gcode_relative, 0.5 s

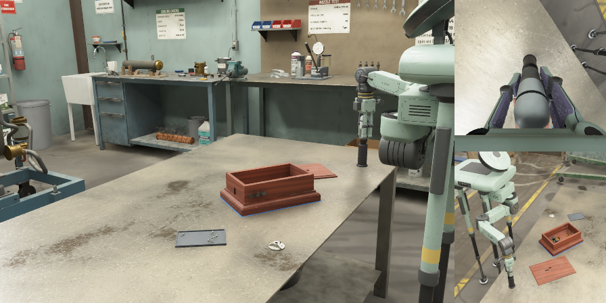R 509 -538 912, -1 1 -100, -73 68 2, 35. Base. Camera -55 1309 1359, 55 -79 -27, -82 -57 -3

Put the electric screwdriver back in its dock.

G91 G1 X0.3 Y0.4 Z-3.7 A0.0 B0.0 C0.0 S0.0
